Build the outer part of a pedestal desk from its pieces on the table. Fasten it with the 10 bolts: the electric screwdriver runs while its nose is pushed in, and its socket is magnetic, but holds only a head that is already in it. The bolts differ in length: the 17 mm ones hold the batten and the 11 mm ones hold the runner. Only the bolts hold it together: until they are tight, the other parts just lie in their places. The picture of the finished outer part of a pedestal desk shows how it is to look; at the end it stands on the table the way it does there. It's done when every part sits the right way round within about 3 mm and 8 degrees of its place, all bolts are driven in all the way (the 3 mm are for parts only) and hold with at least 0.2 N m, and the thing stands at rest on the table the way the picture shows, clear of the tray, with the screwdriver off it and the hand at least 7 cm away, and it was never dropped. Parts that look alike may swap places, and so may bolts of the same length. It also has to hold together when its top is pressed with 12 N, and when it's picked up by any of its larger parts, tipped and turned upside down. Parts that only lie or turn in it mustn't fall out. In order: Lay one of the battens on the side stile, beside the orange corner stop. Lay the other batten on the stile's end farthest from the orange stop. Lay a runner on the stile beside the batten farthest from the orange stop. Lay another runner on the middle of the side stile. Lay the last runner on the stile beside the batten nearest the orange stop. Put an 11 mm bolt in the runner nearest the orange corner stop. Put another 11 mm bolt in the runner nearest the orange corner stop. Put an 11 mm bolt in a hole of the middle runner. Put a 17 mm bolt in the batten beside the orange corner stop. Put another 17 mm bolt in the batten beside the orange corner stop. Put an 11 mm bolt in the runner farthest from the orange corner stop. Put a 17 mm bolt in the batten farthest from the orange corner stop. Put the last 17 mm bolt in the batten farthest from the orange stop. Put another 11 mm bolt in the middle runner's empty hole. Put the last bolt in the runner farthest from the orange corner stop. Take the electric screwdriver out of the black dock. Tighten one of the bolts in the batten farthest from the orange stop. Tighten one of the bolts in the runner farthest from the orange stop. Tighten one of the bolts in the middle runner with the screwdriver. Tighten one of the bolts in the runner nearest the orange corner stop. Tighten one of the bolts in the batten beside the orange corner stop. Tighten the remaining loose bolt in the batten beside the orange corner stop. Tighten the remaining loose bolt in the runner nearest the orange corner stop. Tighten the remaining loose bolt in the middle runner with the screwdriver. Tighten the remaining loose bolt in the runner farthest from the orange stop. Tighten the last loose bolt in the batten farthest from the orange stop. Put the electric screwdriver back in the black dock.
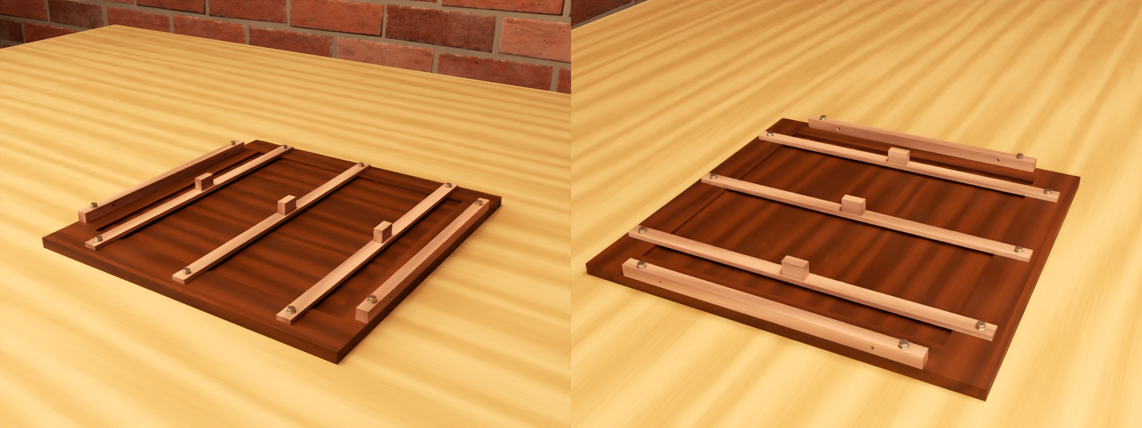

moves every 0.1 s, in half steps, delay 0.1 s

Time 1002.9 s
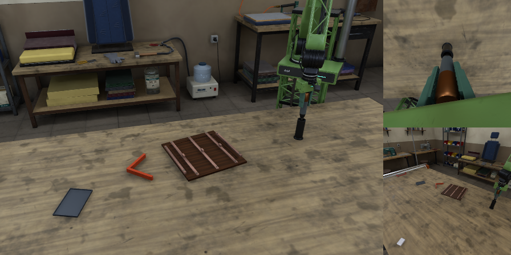C530 R632676598500600499408500460030e643504637

hold
hold
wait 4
R500500500
R500504500
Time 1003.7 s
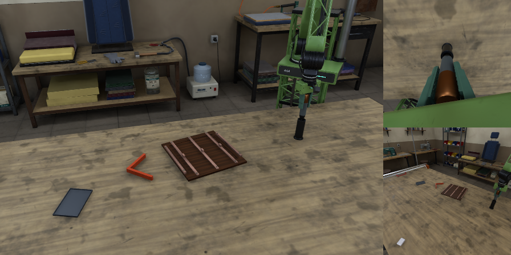C530 R632677598500600499408500460030e643505636

R500506500
R500508500
R500508500
R500508500
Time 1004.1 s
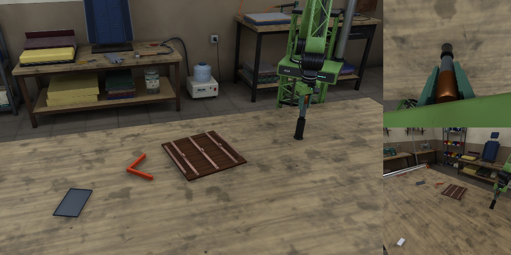C530 R632678598500600499408500460030e643506635

R500506500
hold
R498502501
hold
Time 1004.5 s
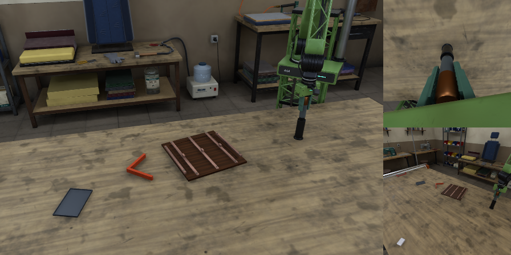C530 R632680598500600499408500460030e642507633

hold
hold
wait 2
R498500501501500502518
hold
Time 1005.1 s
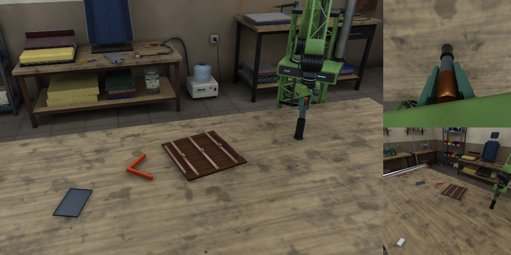C530 R632680597501600499408500460030e642507633

hold
R500500500
R500496500
R500488500
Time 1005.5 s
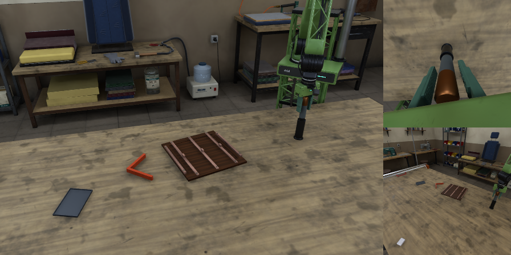C530 R632680598500600499408500460048e642507633

R500474500
R502458499
R502442499
R500426500
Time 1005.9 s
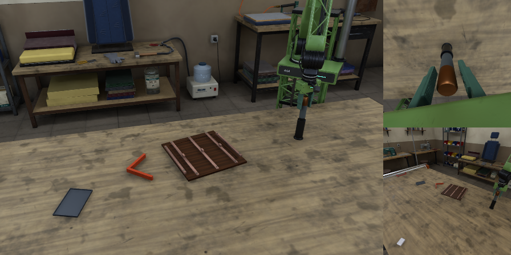C530 R632675598500600499408500460048e644503637

R500412500
R500402500
R501402502
R501408502
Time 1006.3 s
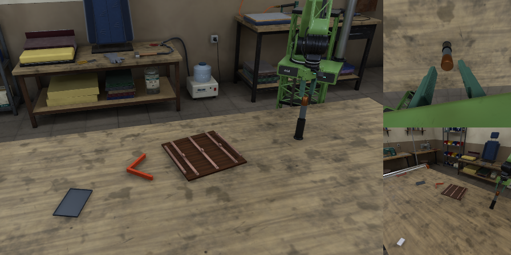C530 R632657597500600499408500460048e648492652

R500424503
R500448500
R499472498
hold
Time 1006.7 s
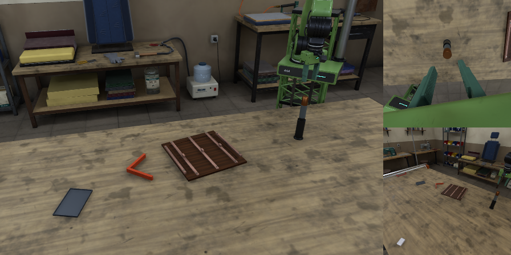C530 R632640598500600499408500460048e651484664

R500498500
hold
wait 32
B500499499
B504495489
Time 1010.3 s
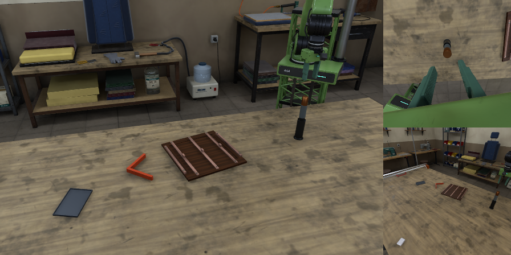C530 R632639598500600499408500460048e652484665

B511489472
B518483455
B521479446
B520480448
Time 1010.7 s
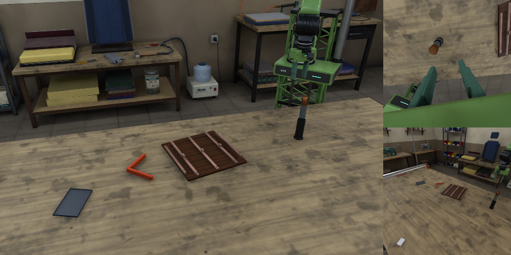C530 R615639600500600499406500467048e640484666

B517486460
B509494479
hold
hold
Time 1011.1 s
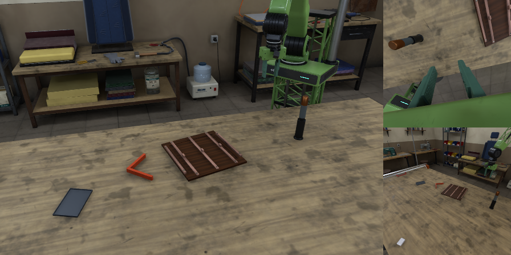C530 R588639606500600499402500478048e620484669

hold
hold
hold
hold
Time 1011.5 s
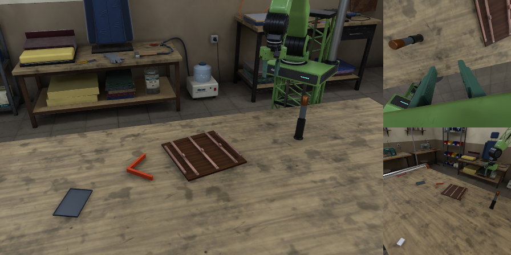C530 R589639606500600499402500478048e621484669

hold
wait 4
R494504500
R484514500500498500500
R469528501500496500503
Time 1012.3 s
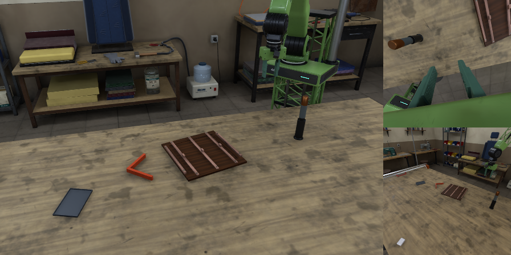C530 R588640606500600499403500478048e620484669

R448544501500496500503
R432558501500494500492
R425568502500494500500
R422570502500494500500
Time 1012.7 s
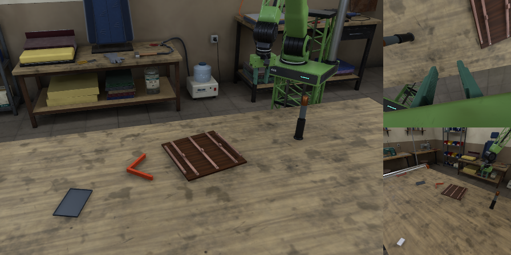C530 R576650607500600500403500474043e611490663

R420572503500492500500
R420574503500492500496
R421572501498492501500
R419572502500492503500
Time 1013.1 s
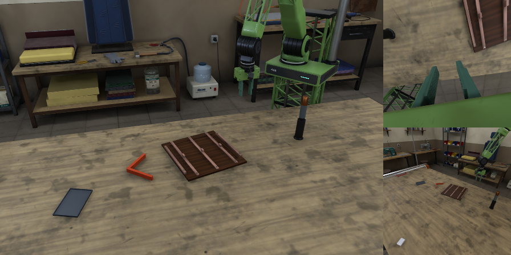C530 R559666607501600500405501469039e595501655

R418572503500494503500
R419572502500494500496
R419572502500492500500
R419572502500492500497
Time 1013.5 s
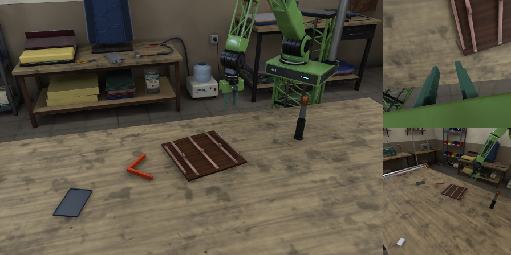C530 R542681608501600500407501464035e579513649

R421572501498494501500
R423570501498494501500
R426570501498492501500
R438568502
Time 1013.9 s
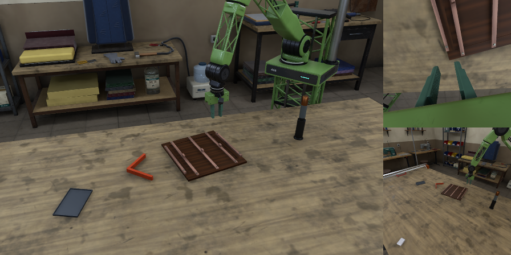C530 R525696608501600500409501459033e563528645

R453564501501496502500
R473552500501498502503
R489534499500498500503
R497516500498500501494
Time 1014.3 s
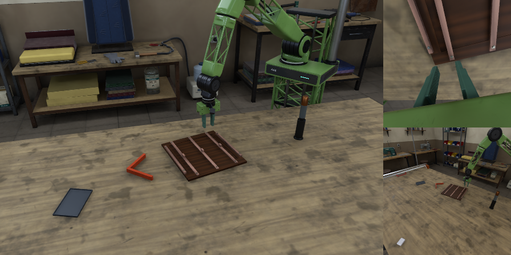C530 R517709609501600500410501456035e553541643

R500506500
hold
R500500500
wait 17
R495500497
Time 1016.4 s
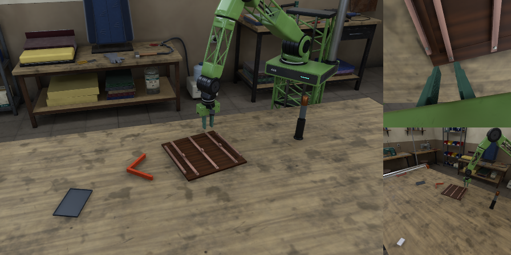C530 R517710608500600500410500456030e552542642

R483500493
R467500484
R445500474
R429500464
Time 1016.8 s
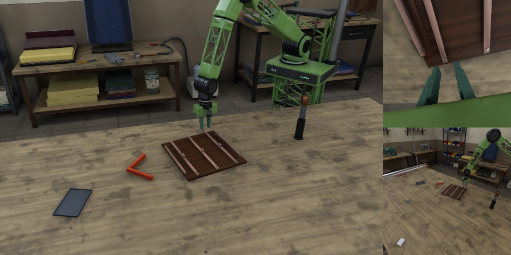C530 R512710606501600500410500456030e551544642

R418500458
R415500455
R411500453
R414500456
